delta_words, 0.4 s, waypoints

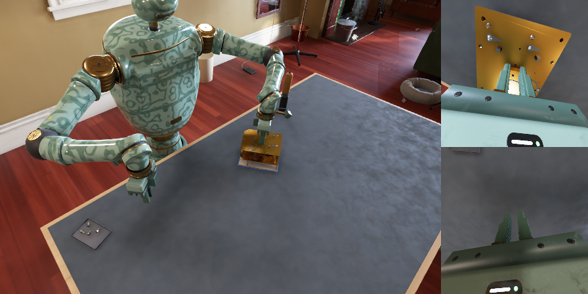R -234 714 544, -1 100 1, 17 -1 99, 14. L 176 760 876, -1 100 0, -22 0 -98, 18. Base. Camera 866, 0 68 74, 100 0 0

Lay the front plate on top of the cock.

R right 0 L left 1 down 1 near 1 close 18
